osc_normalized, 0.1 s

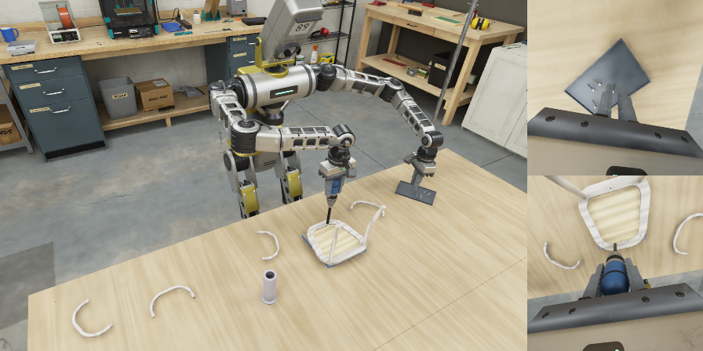R 454 -2 180, 0 0 -100, 0 -100 0, 35. L 441 454 40, -1 -3 -100, -93 37 0, 11. Base. Camera 1118 -639 907, -70 39 -60, 48 88 2

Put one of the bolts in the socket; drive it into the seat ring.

[0.000, 0.000, 0.000, 0.000, 0.000, 0.000, 0.55, 0.000, 0.000, 0.000, 0.000, 0.000, 0.000, 0.79, 0.000, 0.000, 0.000]
